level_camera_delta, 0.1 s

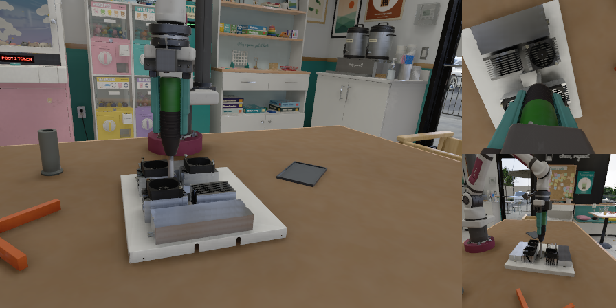R -103 133 568, 0 100 -1, -100 0 1, 37. Camera 298, 2 30 95, 100 -5 0

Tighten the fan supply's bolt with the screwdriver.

R499503501501500500490
